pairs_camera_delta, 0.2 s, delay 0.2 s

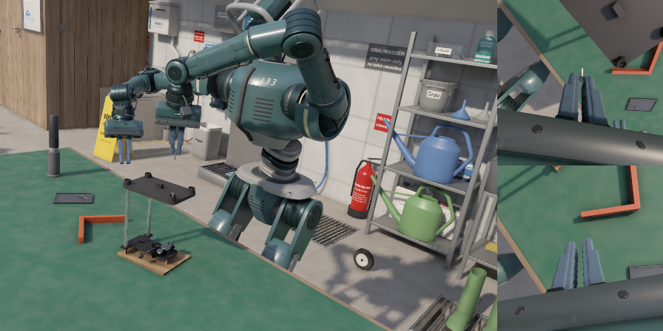R -379 -17 1287, 8 99 -14, -90 1 -43, 9. L -190 -42 1097, -15 89 43, -98 -9 -15, 6. Base. Camera 1348, 13 -95 -30

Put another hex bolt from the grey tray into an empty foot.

R: position x=-51 y=+20 z=+30 rotation rx=+20.4 ry=+14.4 rz=+11.7 grip=+1 | L: position x=+48 y=+37 z=-53 rotation rx=+3.1 ry=+15.0 rz=+4.6 grip=-6 | base forward=+0 left=+0 turn_left=+0.0
